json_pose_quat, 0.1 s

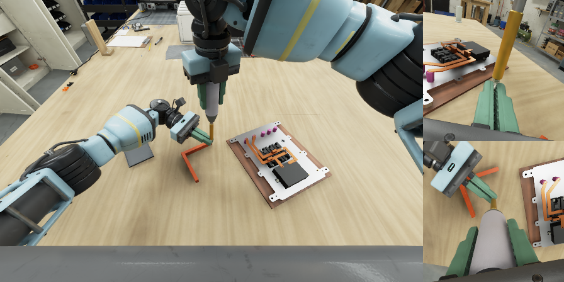R 521 0 273, 0 0 -100, 42 -91 0, 36. L 525 8 105, -49 -85 -18, -87 50 1, 3. Base. Head 0 52. Camera 195 0 528, 61 0 -79, 0 -100 0
{"right": {"position": [0.521, 0.000, 0.273], "rotation": [0.001, -0.976, -0.217, -0.001], "gripper": 0.036}, "left": {"position": [0.525, 0.008, 0.105], "rotation": [0.556, 0.387, -0.664, 0.318], "gripper": 0.003}, "base": [0.000, 0.000, 0.000], "head": [-0.001, 0.909]}

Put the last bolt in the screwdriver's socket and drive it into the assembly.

{"right": {"position": [0.521, 0.000, 0.274], "gripper": 0.020}, "left": {"position": [0.525, 0.008, 0.110], "rotation": [0.560, 0.378, -0.669, 0.311], "gripper": 0.000}}
